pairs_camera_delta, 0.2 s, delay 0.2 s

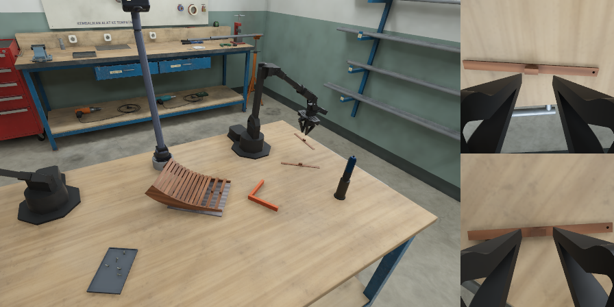R -748 424 594, 6 64 76, 94 22 -27, 32. L 426 -122 1493, -3 84 55, -37 -52 77, 32. Camera 751, 4 -84 -54

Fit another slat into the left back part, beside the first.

R: position x=+0 y=+17 z=+11 rotation rx=-0.3 ry=+0.0 rz=+0.1 grip=+1 | L: position x=+0 y=+0 z=+0
